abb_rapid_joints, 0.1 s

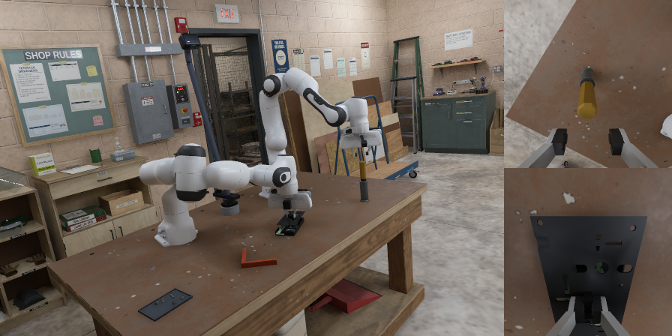R joints 151 -81 -103 124 -89 74 -21, 428 16 53, -1 -1 -100, 91 41 -1, 7. L joints -52 -3 40 134 3 49 -64, 547 461 252, -1 0 -100, -76 -65 1, 46. Camera 1510 -1163 643, -73 66 -21, 69 72 -13
T_ROB_R: MoveAbsJ [150.8,-80.6,-103.3,123.7,-88.7,74.0,-20.8], vmax, fine, tool0;
T_ROB_R: g_MoveTo 7.3;
T_ROB_L: MoveAbsJ [-52.2,-3.2,40.3,134.1,2.8,48.5,-63.8], vmax, fine, tool0;
T_ROB_L: g_MoveTo 46.4;

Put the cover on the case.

T_ROB_R: MoveAbsJ [150.2,-80.5,-103.5,124.0,-88.8,73.9,-21.1], vmax, fine, tool0;
T_ROB_R: g_MoveTo 5.0;
